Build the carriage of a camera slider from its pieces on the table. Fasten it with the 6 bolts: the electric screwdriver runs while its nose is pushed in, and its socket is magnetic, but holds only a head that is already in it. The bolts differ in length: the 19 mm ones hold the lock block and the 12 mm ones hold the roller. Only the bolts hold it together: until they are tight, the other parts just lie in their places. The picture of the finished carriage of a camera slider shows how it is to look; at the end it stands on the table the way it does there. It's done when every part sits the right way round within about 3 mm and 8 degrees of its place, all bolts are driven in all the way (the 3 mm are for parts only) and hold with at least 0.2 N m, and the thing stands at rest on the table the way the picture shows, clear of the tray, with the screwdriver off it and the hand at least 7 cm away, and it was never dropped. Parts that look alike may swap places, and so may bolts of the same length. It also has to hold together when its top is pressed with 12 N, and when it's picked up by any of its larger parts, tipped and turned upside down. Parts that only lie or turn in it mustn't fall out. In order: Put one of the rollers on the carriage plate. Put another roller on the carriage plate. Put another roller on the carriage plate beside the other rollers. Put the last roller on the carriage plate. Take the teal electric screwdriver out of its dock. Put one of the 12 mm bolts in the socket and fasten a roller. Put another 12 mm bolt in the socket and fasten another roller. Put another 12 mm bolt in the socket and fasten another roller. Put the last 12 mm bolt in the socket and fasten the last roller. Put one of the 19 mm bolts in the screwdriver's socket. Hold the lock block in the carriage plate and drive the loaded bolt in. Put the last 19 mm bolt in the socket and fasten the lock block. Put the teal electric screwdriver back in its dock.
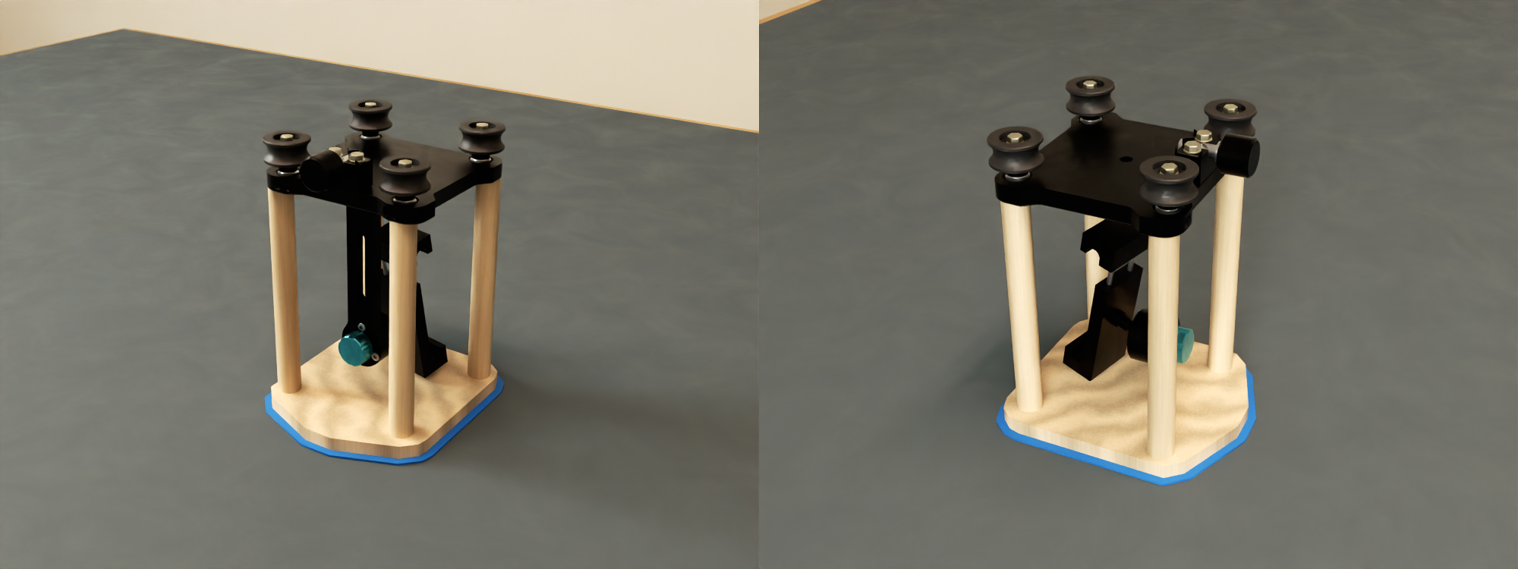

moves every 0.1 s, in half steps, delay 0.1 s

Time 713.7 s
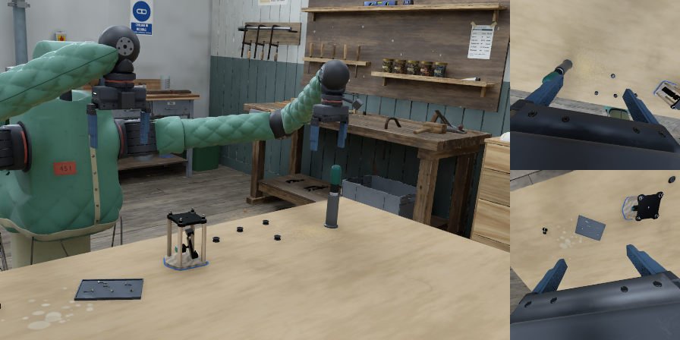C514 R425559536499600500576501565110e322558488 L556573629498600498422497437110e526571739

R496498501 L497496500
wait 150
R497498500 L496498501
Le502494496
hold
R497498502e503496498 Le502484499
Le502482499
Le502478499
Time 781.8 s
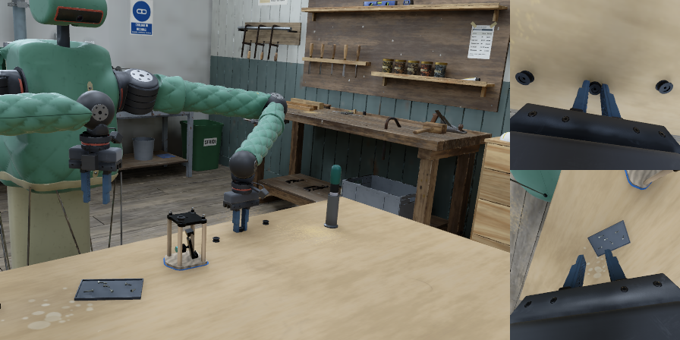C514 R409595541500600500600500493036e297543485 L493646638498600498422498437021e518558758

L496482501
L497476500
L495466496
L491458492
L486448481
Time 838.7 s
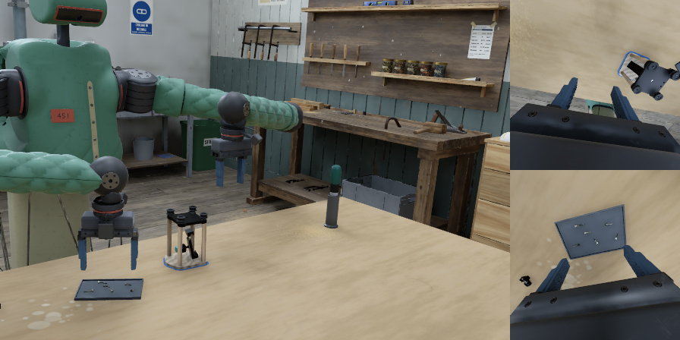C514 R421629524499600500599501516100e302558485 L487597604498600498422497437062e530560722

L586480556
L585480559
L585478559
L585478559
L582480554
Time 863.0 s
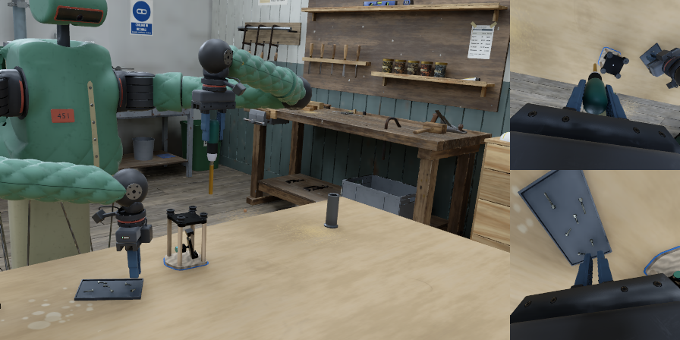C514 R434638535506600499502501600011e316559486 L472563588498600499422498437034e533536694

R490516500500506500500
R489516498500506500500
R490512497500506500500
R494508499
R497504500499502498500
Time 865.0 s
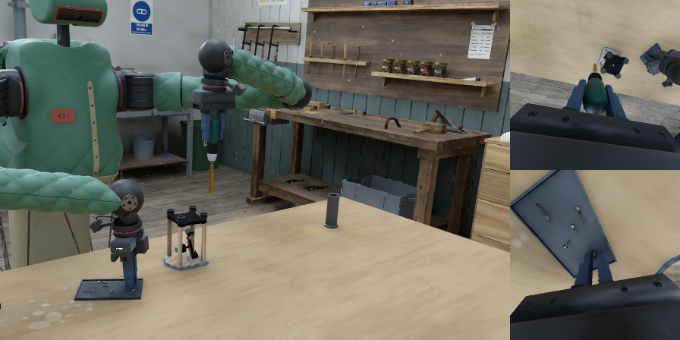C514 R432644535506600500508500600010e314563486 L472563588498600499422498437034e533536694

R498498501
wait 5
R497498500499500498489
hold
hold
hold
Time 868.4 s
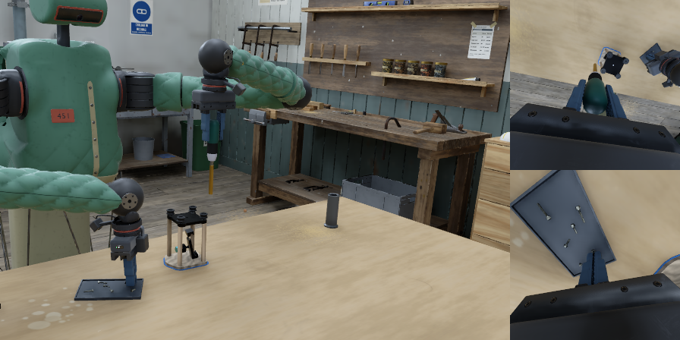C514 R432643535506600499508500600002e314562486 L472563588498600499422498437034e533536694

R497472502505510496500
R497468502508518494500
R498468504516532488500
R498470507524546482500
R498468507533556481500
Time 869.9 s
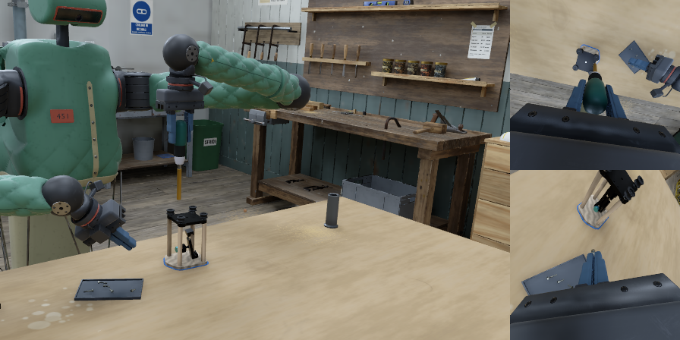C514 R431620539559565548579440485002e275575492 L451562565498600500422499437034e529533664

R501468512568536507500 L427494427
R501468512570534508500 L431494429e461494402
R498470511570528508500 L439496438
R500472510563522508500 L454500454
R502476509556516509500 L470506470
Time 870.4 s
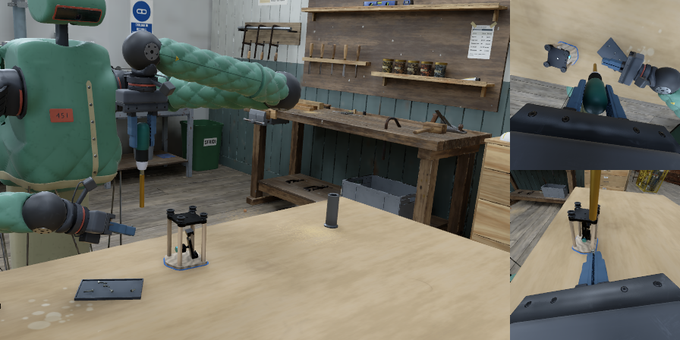C514 R431612542572534560569476432002e266584497 L433562545498600499422498437034e518530638

R502482509539510506500 L486508488
R503488508525506504500 L496508498498500501500
L500504503
L501502502
R498496504
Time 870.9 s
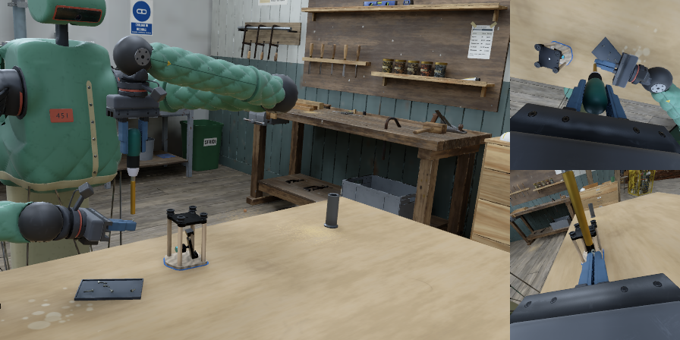C514 R431609543575521562564498423002e264590500 L430564542498600499422497437034e516532632

hold
hold
hold
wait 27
L501498504
L501502504
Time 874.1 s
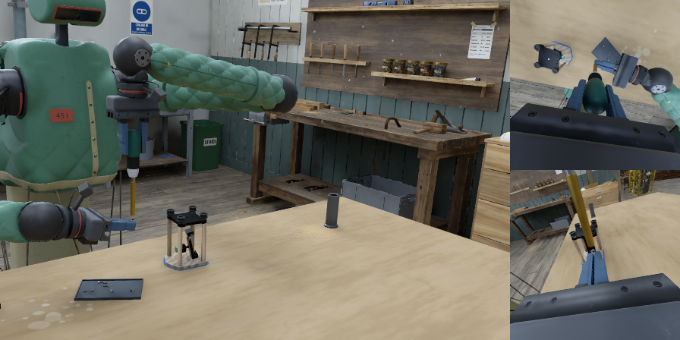C514 R431609543575521562564498423002e264590500 L430565542498600499422497437034e516532632

L501506504
L501506504
L501502504
L501500504
L501500504
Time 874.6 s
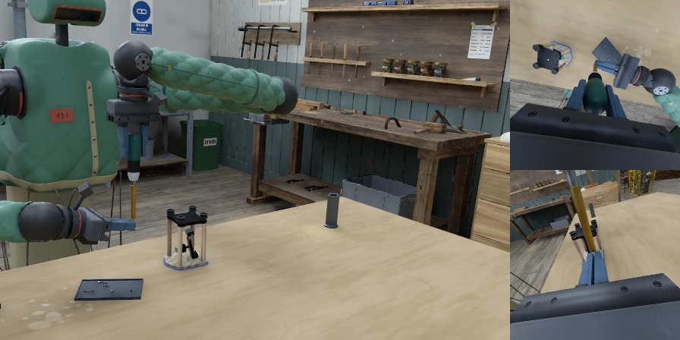C514 R431609543575521562564498423002e264590500 L430567542498600499422497437034e516534632

hold
L500498503
L500500503
L500496503
hold
hold
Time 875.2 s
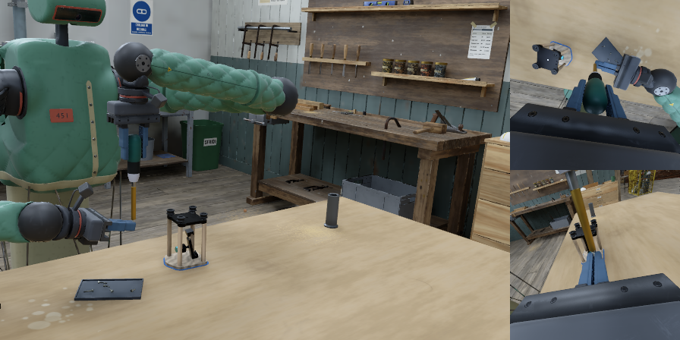C514 R431609543575522562564498423002e264590500 L430568542498600499422497437034e516534633

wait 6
L498496504
L496496505
L497496502
L499498498
L503498498
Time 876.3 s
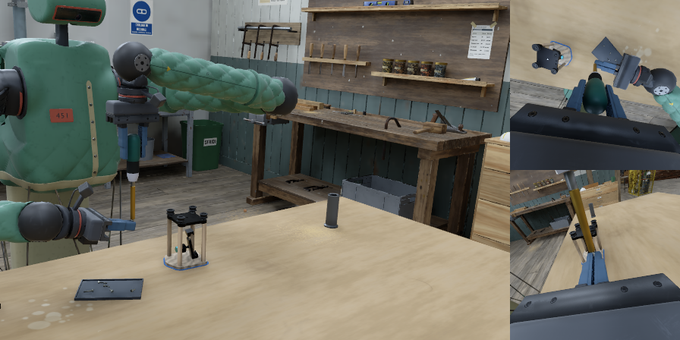C514 R431609543575521562564498423002e264590500 L430567542498600499422497437034e516534632

L506496501
L506496505500514500500
L503496510500532500500
L497496510500546500500
L492498506500552500500
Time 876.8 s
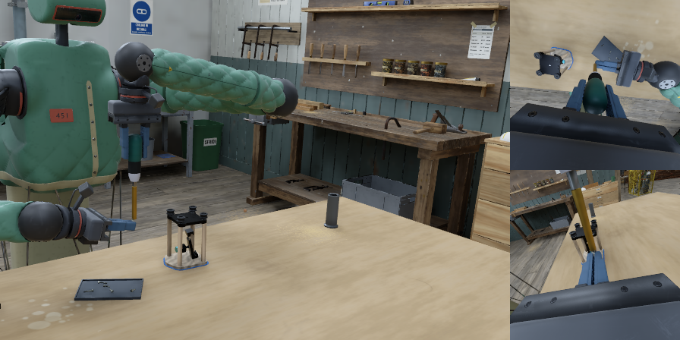C514 R431609543575522562564498423002e264590500 L431567542497600499415497447034e516535633

L491498502500554500500e496506491
L496498498500554500500e498476497
L502496496500556500500e498472501
L506494498498556501500
L505500504498550501500
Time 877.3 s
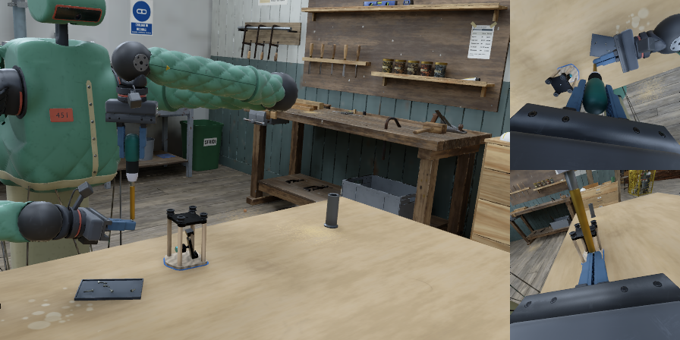C514 R431609543575522562564498423002e264590500 L430568542497600501400497501034e516531632

L505494506500542500500e502506499
L500498507499516498500
L496498505499484498500
L496500505500458500500
L498494501500444500500
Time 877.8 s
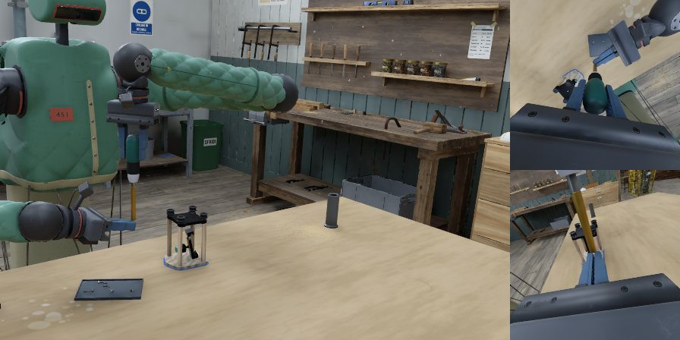C514 R431609543575521562564498423002e264589500 L430568543497600500401497513034e516532633

L500494500501442502500
L501494502501442502500e498494497
L501494504500440500500
L499494506500440500500
L499494506500442500500
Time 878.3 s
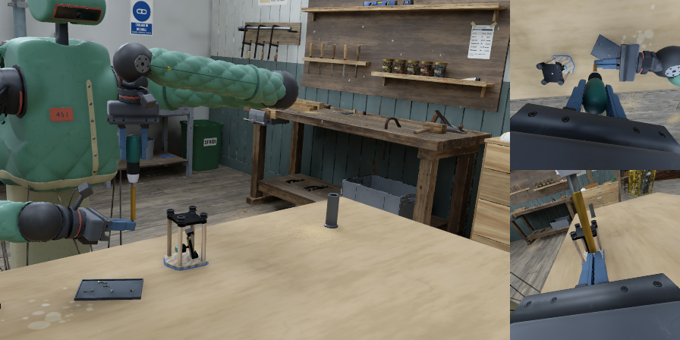C514 R431609543575521562564498423002e264589500 L430568542497600500407497464034e516529633

L501494504500440500500
L502494503500444500500e498494501
L501494504500450500500
L500494503500468500500
L500492503500488500500
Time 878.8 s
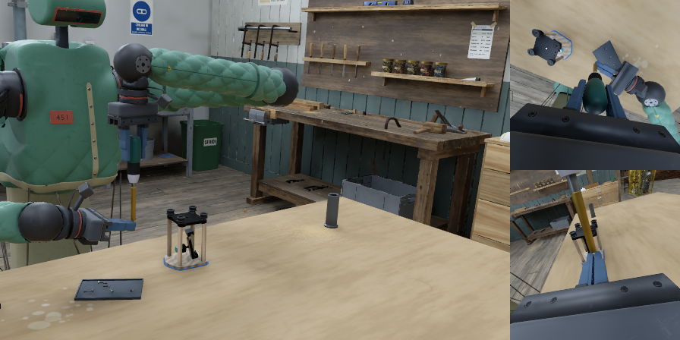C514 R431609543575521562564498423001e264591499 L430568542498600498440497420034e516527634

hold
hold
hold
hold
hold
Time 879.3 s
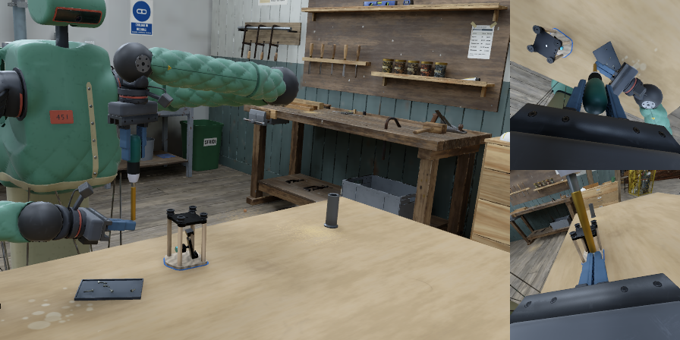C514 R431609543575521562564498423001e264590499 L430568542498600498442497419034e516527634

hold
hold
hold
hold
hold
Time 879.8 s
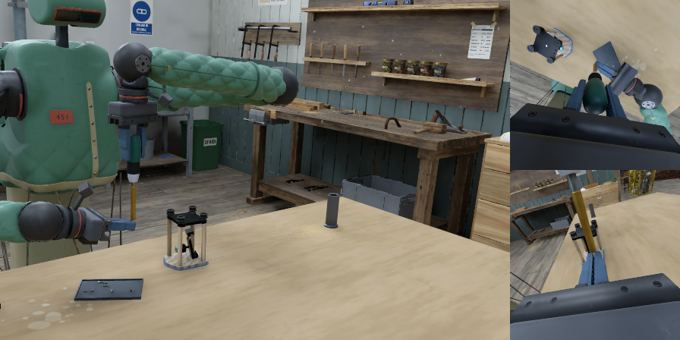C514 R431609543575521562564498423002e264590499 L430568542498600498442497419034e516527634

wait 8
R500498503500500500514
R500498503500500500510
hold
hold
R500496503
R497494500
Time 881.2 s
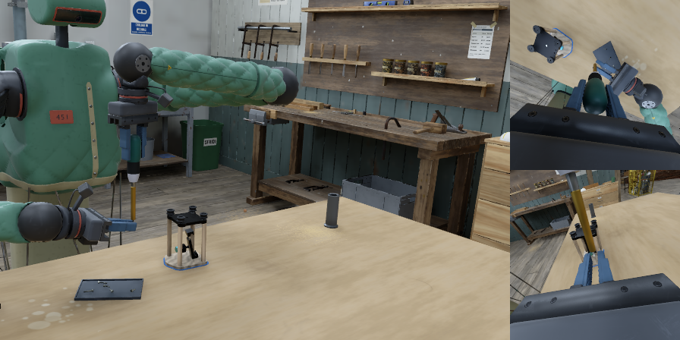C514 R431609543575521562564498423012e264591500 L430568542498600498442498419034e516527634

R492494496
R487494492
R483496490501500504500 L500494503
R482500489502502513500
R483506487505506526500 L501492502
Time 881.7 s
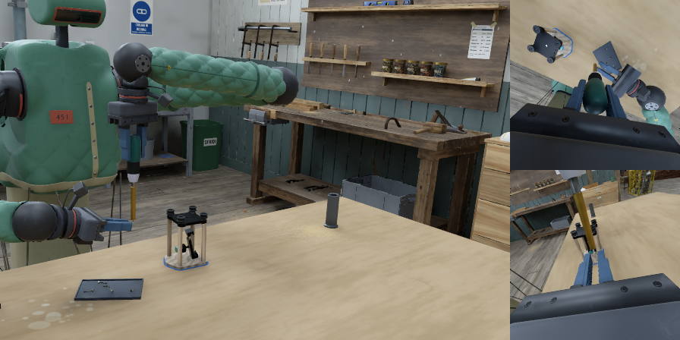C514 R428608541575522562564499423012e261589500 L430568542498600498442498419034e516527634

R486512488508510544500 L501490502
R490518490510514555500 L505488506
R494522492510520557500 L509488513
R492524493509522560500 L516490518498504501500
R492526493507528564500 L529490529500510500500
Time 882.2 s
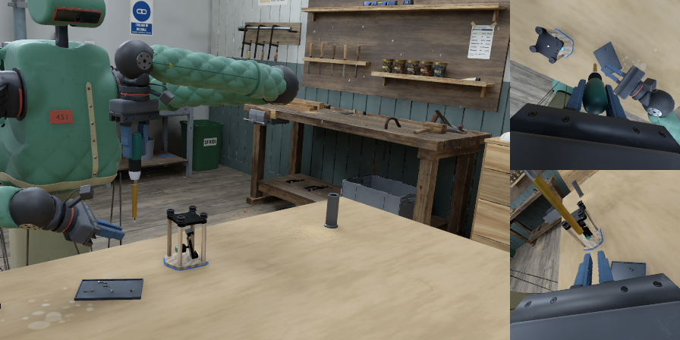C514 R425613537568546557549529418012e263572494 L431566543498600498442498419034e517526635

R492528493504534566500 L541492539500514500500
R492528493504540569500 L559492556500518500500
R492528493503544568500e573442478 L570492568500522500500
R494530495497548564500 L571494567500522500500
R491530494493550562500 L563500558500518500500
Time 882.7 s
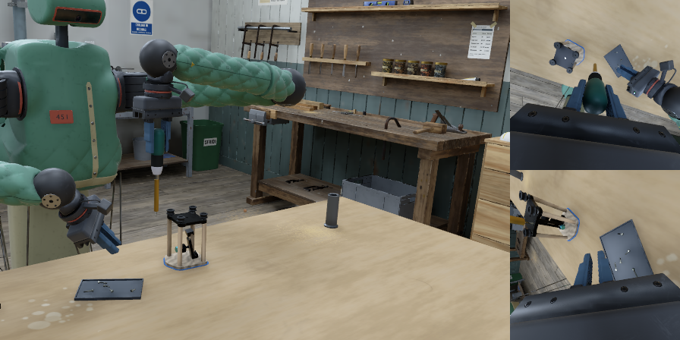C514 R423621534549576543502548412012e276554488 L442565552498600498432497426034e524528651

R490534493489554560500e594460486 L548506544500514500500
R491532492485556558500 L533504531500510500500
R491530492482554550500 L517506517500506500500
R492530493480550544500e595478497 L506510508
R494526495483540535500 L501504502e498514497
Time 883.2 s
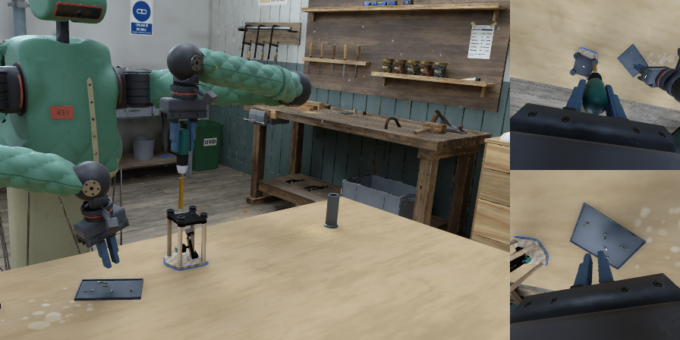C514 R420631531513598516434521428012e297543485 L456567565497600498422497437034e529531666

R497522500487528522500e563496501 L500500503
R497522502492516513500
R500508500
R495512504
R497504500
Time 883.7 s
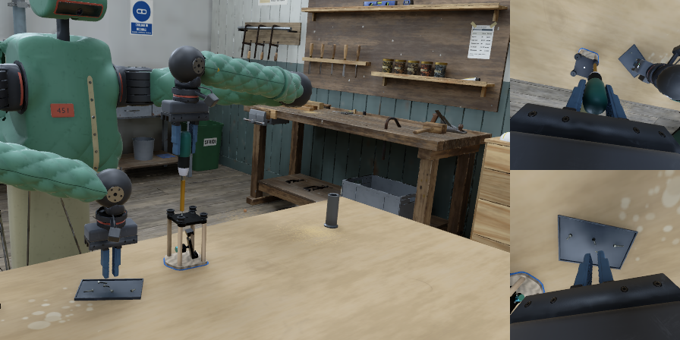C514 R419637530496600505417500444012e310540485 L456569565497600498422497437034e529531667

hold
R498498501
hold
hold
hold
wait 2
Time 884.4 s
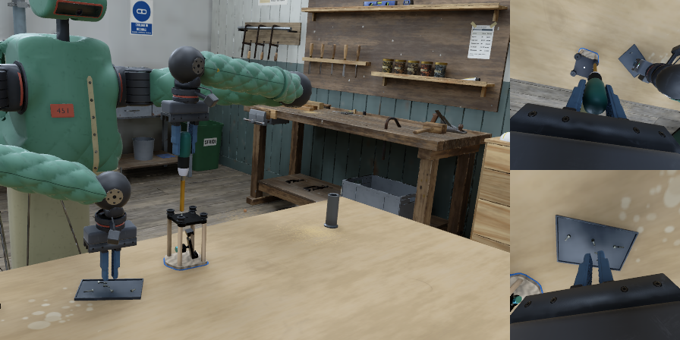C514 R419638530496600505417500444012e310541485 L456568565497600498422497437034e529531667

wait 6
L498498501
L498500501
L497502502
L497502502
hold
L498500501
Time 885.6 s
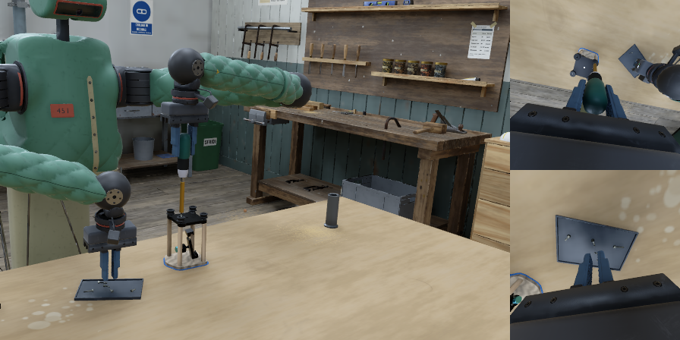C514 R419638530496600505417500444012e310541485 L456570565497600498422497437034e529532667

L498502501
hold
L498500501
L498500501
L498500501
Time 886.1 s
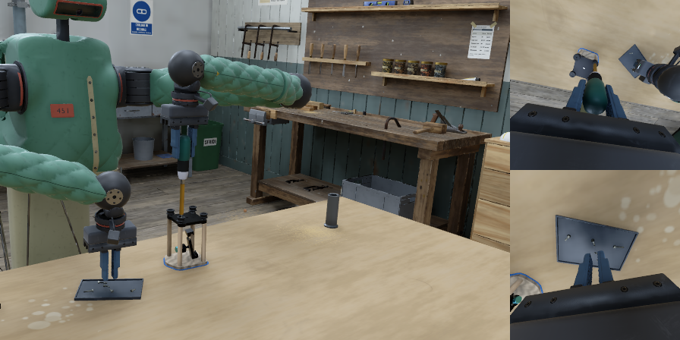C514 R419638530496600505417500444012e310541485 L456571565497600498422497437034e529532667

L498500501
L500500503
L500500503
L497500502
L498496501
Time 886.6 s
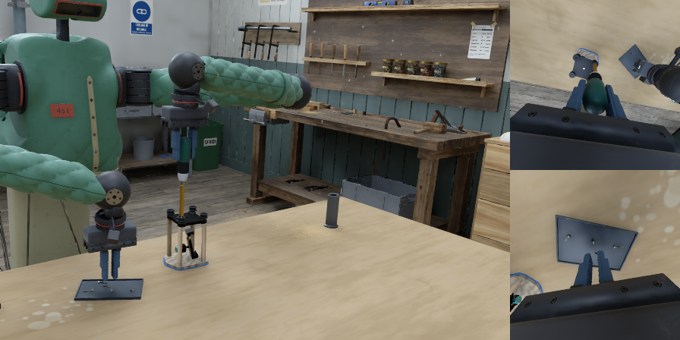C514 R419638530496600505417500444012e310541485 L456572565497600498422496437034e529533667

hold
hold
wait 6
L498498501
L498500501
L500496503
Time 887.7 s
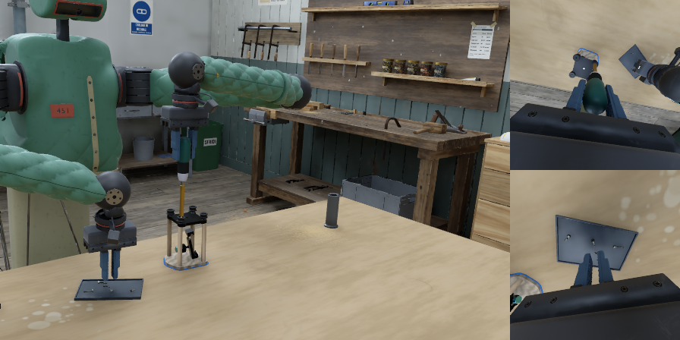C514 R419638530496600505417500444012e310541485 L456572565497600498422497437034e529533667

hold
L498496501
hold
hold
hold
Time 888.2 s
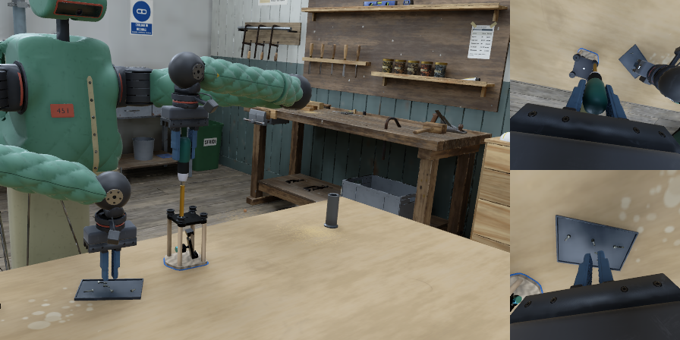C514 R419638530496600505417500444012e310541485 L456572564497600499422497437034e529533667

hold
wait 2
L496496505499488498500
L493498508499472498500
L492498503500464500500
L496498498501464502500
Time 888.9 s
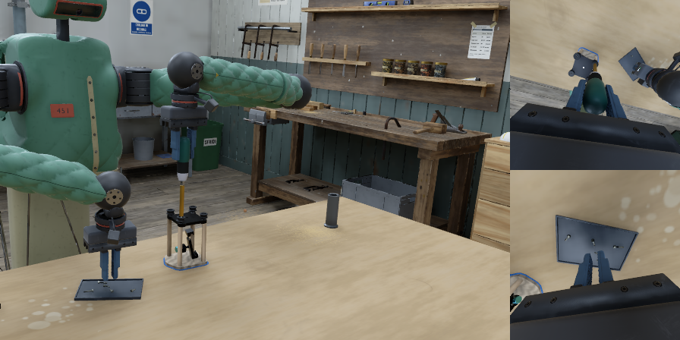C514 R419638530496600505417500444012e310541485 L456572565498600497429497430034e529533667

L500498497501464502500
L503498498500464500500
L504496502500464500500
L503496508500464500500
L500496510499476498500
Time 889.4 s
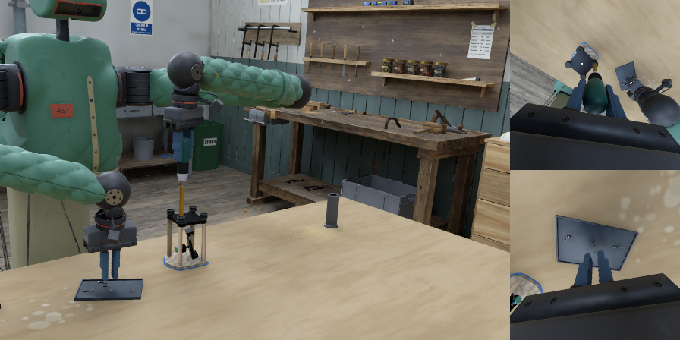C514 R419638530496600505417500444012e310541485 L456572564498600498454497411034e529532667

L494496509499490498500
L492496503
L494496499
L498496497
L502496496e498498491
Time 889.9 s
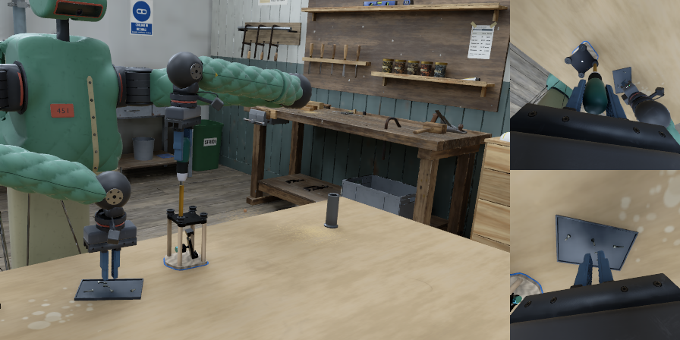C514 R419638530496600505417500444012e310541485 L456572565499600497468496405034e529532667

Re507506500 L503496500
L502496506e500504500
L500498507500512500500
L498494504502528499500
L495502504500536497500
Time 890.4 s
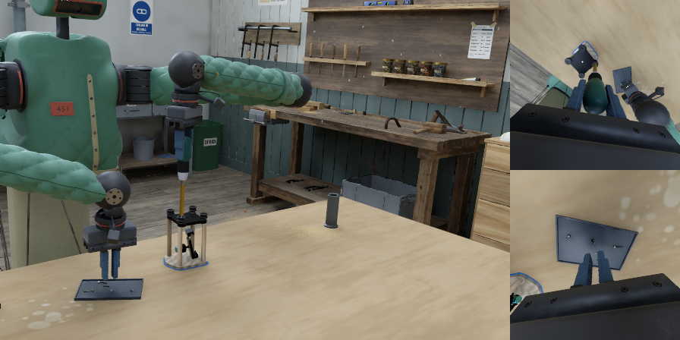C514 R419637530496600505417500444012e310540485 L456571565498600497464497407034e530531668

L496496501502538499500
L499496498500536500500
L500496500500536500500
L501496502500538500500
L500496503500536500500
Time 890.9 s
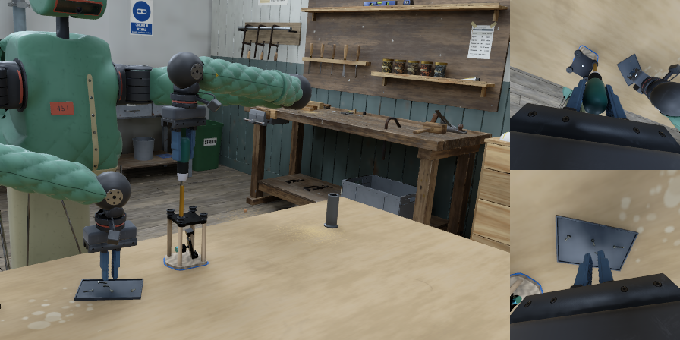C514 R419638530496600505417500444012e310540485 L456572565498600498435497424034e529533667

L500496503500524500500
hold
hold
L498496504502500499500
hold
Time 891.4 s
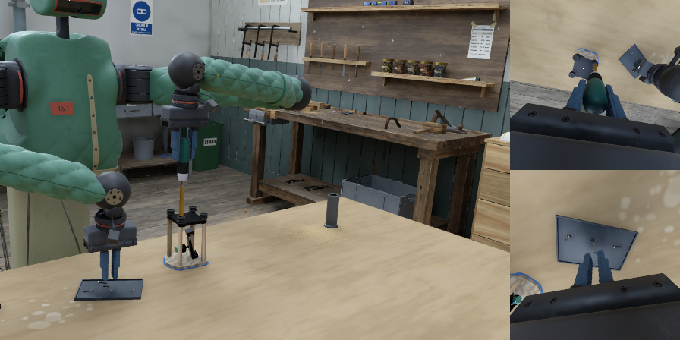C514 R419638530496600505417500444012e310540485 L456572565497600498422496437034e530534667

hold
hold
L498498501
L498500501
L498502501
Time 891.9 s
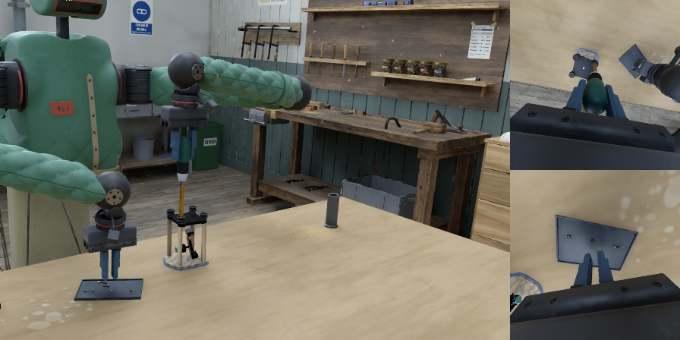C514 R419638530496600505417500444012e310540485 L456572565497600498422496437034e529534667

L498504501
L498506501
L498508501
L498508501
hold
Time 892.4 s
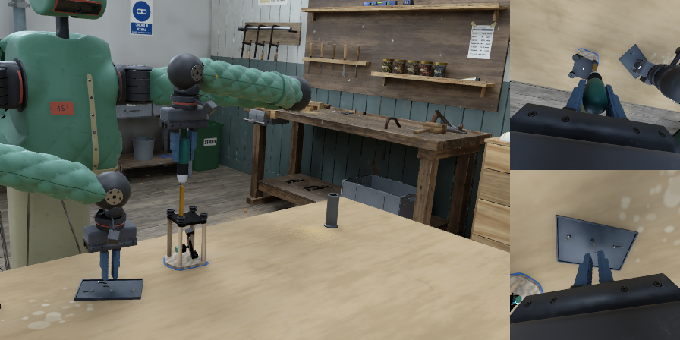C514 R419638530496600505417500444012e310540485 L456573564497600498422497437034e529534666

hold
L500506503
hold
hold
hold
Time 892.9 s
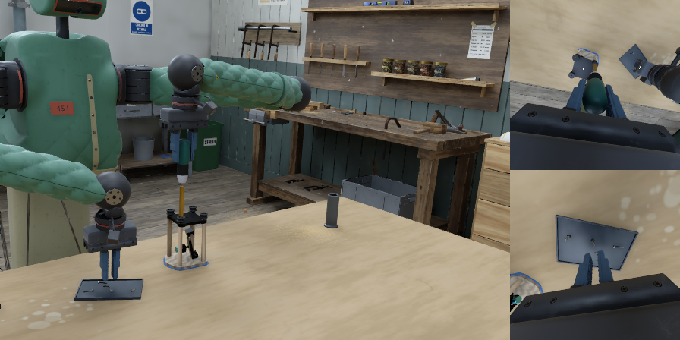C514 R419638530496600505417500444012e310540485 L456573564497600498422497437034e529534666

L500506503
hold
hold
L498504504
hold
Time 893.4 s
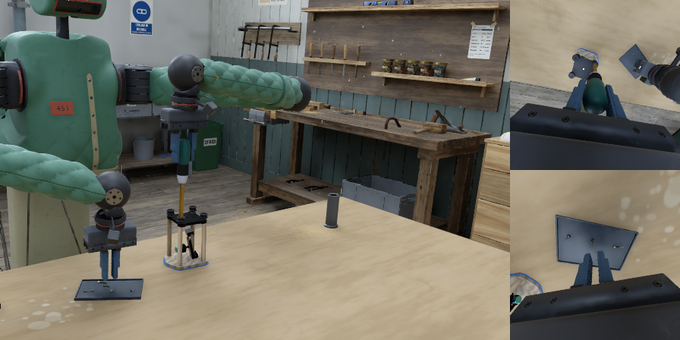C514 R419638530496600505417500444012e310540485 L456573564497600498422497437034e529535667

hold
L498506501
hold
L500506503
hold
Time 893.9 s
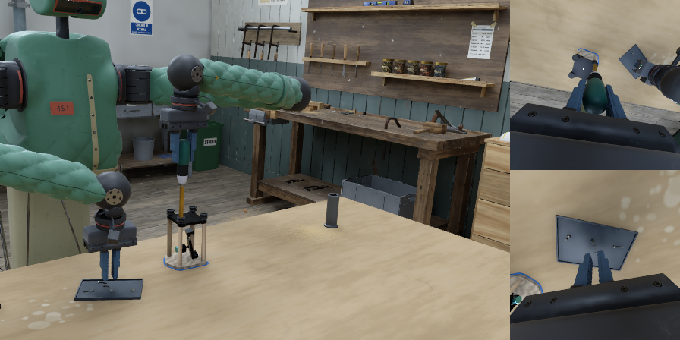C514 R419638530496600505417500444012e310540485 L456573564497600499422497437034e529535666

L498506504
hold
hold
hold
hold
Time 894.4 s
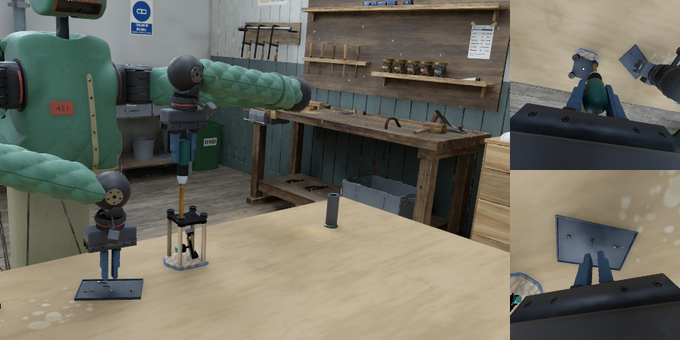C514 R419638530496600505417500444012e310540485 L456573565497600498422497437034e529535667

hold
L500506503
hold
hold
hold
